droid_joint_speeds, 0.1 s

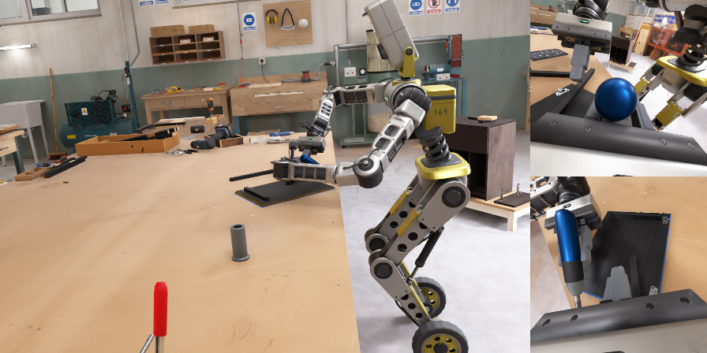R joints 88 31 -106 112 -131 28 41, 445 58 82, 35 70 -62, 89 -45 0, 0. L joints 39 37 -37 74 -53 102 -94, 396 141 80, -48 -85 -21, -86 51 -7, 38. Torso joints 313. Base. Camera 317 1846 521, 15 -95 -26, -99 -13 -8

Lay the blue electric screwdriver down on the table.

[0.00, 0.00, 0.00, 0.00, 0.00, -0.01, 0.00, 1.00, 0.06, -0.01, -0.02, -0.01, -0.01, 0.02, 0.06, 0.74, 0.000, 0.000, 0.000, 0.00]
